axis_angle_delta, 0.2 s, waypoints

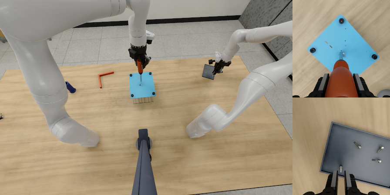R 494 -610 56, 0 0 -100, 98 -19 0, 10. L 393 -12 300, 1 -1 -100, -67 -74 0, 37. Camera -96 -5 807, 47 -4 -88, -8 -100 0

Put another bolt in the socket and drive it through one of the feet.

right position: 0.0 0.0 -1.8; rotation: 0.81 -0.40 0.44 0.9
left position: 0.0 0.0 0.1; rotation: -0.48 0.02 -0.88 0.3; gripper: 0.0
